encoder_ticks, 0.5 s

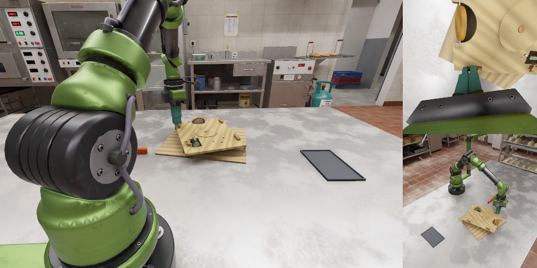R joints 21 44 24 82 -38 67 -128, 497 -47 58, 0 0 -100, -89 -45 0, 5. Camera -174 -122 314, 90 -2 -43, -3 -100 -1
2285,2550,2320,2987,1612,2815,596,5

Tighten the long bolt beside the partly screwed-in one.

2236,2546,2245,2971,1679,2810,1046,6
